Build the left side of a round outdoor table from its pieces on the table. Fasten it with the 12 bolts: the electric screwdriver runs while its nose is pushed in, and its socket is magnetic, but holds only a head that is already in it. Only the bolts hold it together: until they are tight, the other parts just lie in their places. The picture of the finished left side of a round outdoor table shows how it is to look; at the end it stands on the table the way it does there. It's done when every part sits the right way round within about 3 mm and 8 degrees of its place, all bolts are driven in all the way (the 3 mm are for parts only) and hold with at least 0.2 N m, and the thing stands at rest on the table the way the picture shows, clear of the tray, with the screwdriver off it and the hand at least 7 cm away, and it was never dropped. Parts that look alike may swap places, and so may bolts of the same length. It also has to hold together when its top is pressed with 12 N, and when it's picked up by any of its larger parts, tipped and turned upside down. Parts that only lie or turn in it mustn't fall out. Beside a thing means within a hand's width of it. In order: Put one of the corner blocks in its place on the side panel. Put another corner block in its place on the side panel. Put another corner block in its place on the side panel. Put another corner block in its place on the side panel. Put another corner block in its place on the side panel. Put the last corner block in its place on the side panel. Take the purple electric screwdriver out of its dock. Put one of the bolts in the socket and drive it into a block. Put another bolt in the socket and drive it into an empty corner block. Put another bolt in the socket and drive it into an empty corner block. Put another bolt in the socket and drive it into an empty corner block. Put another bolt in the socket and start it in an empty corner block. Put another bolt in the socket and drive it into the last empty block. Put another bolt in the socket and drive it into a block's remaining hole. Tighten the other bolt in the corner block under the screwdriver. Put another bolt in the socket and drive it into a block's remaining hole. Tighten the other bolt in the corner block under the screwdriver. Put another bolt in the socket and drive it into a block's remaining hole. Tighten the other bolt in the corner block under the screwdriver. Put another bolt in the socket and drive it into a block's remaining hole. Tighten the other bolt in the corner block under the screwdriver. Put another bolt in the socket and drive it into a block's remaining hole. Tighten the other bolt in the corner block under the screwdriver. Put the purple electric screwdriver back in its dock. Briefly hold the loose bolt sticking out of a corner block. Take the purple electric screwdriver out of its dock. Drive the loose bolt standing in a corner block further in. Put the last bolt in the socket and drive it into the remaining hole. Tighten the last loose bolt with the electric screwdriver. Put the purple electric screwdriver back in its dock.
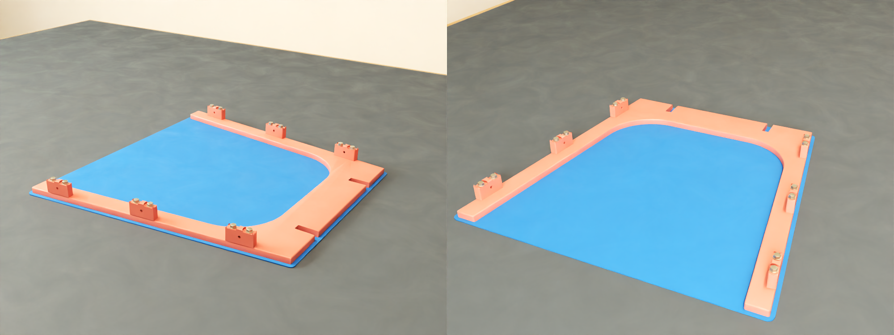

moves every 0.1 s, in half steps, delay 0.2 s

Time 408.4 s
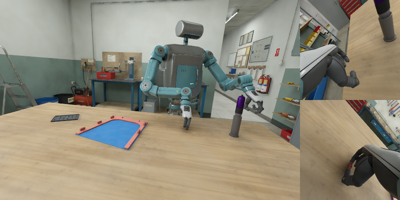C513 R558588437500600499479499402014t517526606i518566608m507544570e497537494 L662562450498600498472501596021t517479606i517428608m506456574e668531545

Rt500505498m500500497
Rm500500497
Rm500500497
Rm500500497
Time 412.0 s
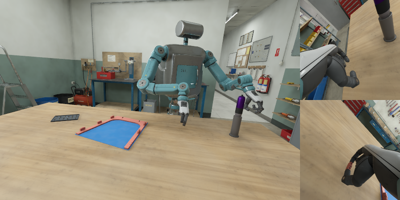C513 R549579430500600499479498402014t518527607i518566608m507545563e489533491 L662562450498600498472501596021t517479606i517428608m506456574e668531545

R417494445e448464492
R416496443
R415498441
R415502446500502500500
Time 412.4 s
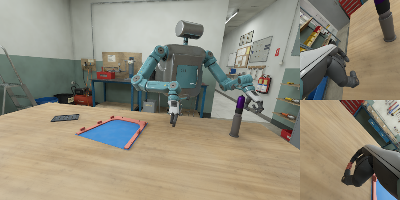C513 R531577419500600499479499402014t518527607i517566608m507545563e479526489 L662562450498600498472502596021t517479606i517428608m506456574e668531545

R414500449
R415496446
R417496445497502499500
R416498443e484472488
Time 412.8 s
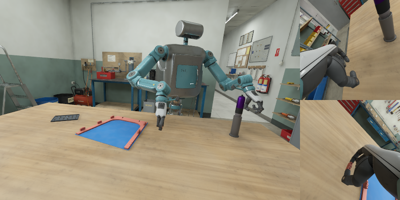C513 R513577407500600499478499402014t518527607i517566608m507545563e472520489 L662562450498600498472501596021t517479606i517428608m506456574e668531545

R416502443
R416504443
R422506447
R434506455
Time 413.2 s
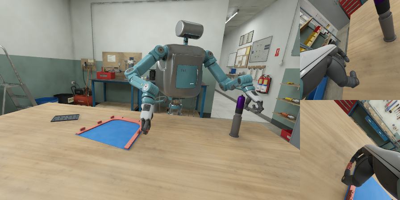C513 R495577395500600498477498403014t518527607i517566608m507545563e471515485 L662562450498600498472502596021t517479606i517428608m506456574e668531545

R450508465498502501500
R463508477
R476506486
hold
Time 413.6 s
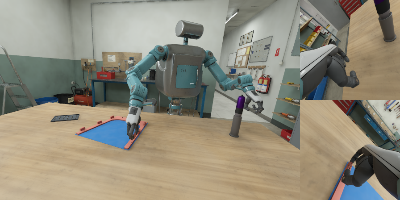C513 R483579387500600498476498403014t518527607i517566608m507545563e474513481 L662562450498600498472501596021t517479606i517428608m506456574e668531545

hold
hold
hold
hold
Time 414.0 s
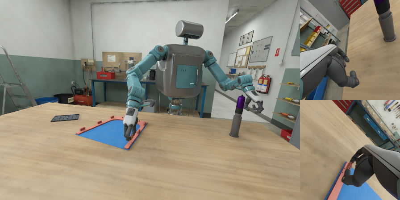C513 R482579386500600498476498403014t518527607i517566608m507545563e474513481 L662562450498600498472501596021t517479606i517428608m506456574e668531545

hold
hold
hold
hold
Rt499505498
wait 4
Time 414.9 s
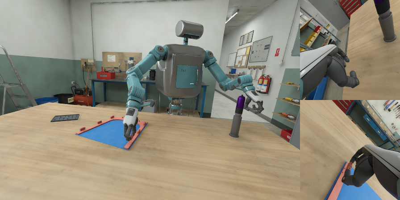C513 R482579386500600498476498403014t517527607i517566608m507545563e474513481 L662562450498600498472501596021t517479606i517428608m506456574e668531545

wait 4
Rt500505498
hold
R498508501
R498516501
R498522501
R498524501
R500520500
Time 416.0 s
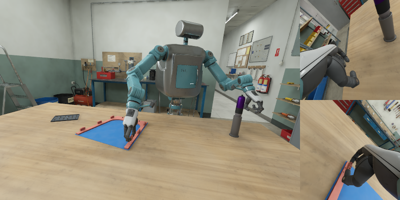C513 R481582386500600498476498403014t517527607i517566608m507545563e476514480 L662562450498600498472501596021t517479606i517428608m506456574e668531545

R500512500
R498504501
hold
hold
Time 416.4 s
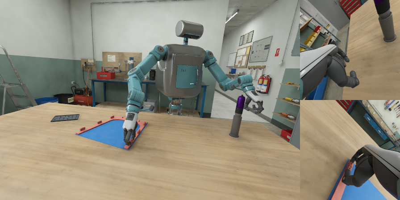C513 R481585386500600498476498403014t517527607i517566608m507545563e477515480 L662562450498600498472501596021t517479606i517428608m506456574e668531545

hold
hold
Rt501505498
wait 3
Rt500505498
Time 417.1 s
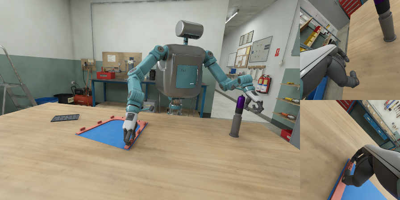C513 R481585387500600498476498403014t518527607i517566608m507545563e477515480 L662562450498600498472501596021t517479606i517428608m506456574e668531545

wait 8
R500502500
R500504500500502500500
R500504500
R500504500
R501504502501502502500
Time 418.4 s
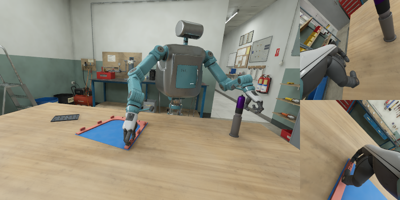C513 R481586387500600498475498403014t518527607i517566608m507545563e477516480 L662562450498600498472501596021t517479606i517428608m506456574e668531545

R500500500500500500500
R500500500500500500500
hold
hold
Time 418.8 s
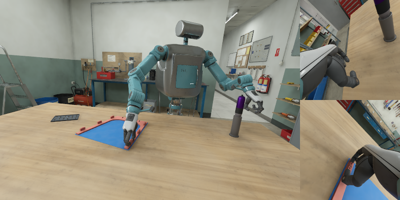C513 R481586387500600498475498403014t517527607i517566608m507545563e478516480 L662562450498600498472501596021t517479606i517428608m506456574e668531545

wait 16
Rt500504498i501495498
Rt500501499i500498499
Rt500499500i500501500
Rt500498500i500501500
Rt500497500i500502500
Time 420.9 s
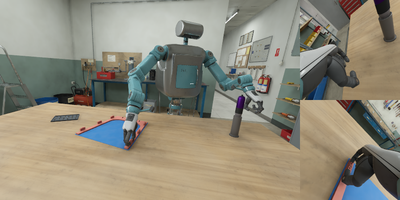C513 R481586387499600498475498403014t518526607i517567608m507545563e478516480 L662562450498600498472501596021t517479606i517428608m506456574e668531545

Rt500497500i500502500
Rt499497500i499505500m500499505
Rm500498507
Rm500498508
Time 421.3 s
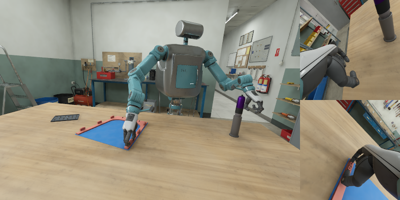C513 R481586387499600498475498403019t517523607i517569608m507545564e478516480 L662562450498600498472501596021t517479606i517428608m506456574e668531545

Rm500500506
Rm500501504
hold
Rm500500502
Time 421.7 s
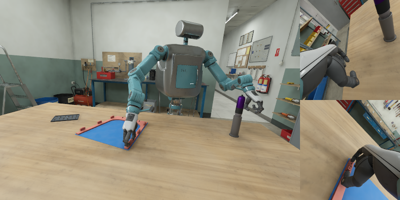C513 R481586387499600498475498403021t517522607i516572608m507543572e478516480 L662562450498600498472501596021t517479606i517428608m506456574e668531545

hold
hold
hold
Ri500500499
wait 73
Lt501499500
Lt515491504i501498500m500499505
Lt538474501i503495499m499493517
Lt548455489i504493498m498478529
Lt536442475i504494497m498464530
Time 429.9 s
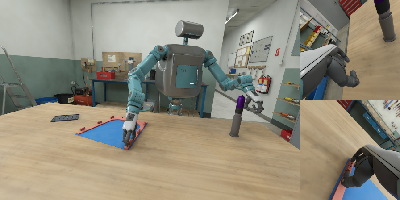C513 R481586387499600498475498403021t517522607i517572607m507543574e478516480 L662562450498600498472501596018t525474609i517427608m506456577e668531545

Lt514449470i503496498m500472519
Lt498467479i503498499m501484508
Lt494486491m500490502
Lt495494497i501500500
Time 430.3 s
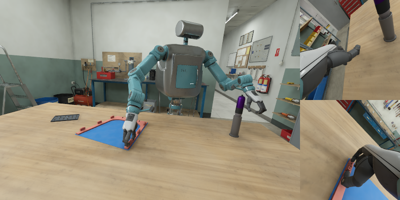C513 R481586387499600498475498403021t517522607i517572607m507543574e478516480 L662562450498600498472501596000t571414585i522420605m505423610e668531545

Lt497498501
Lt498499500
hold
hold
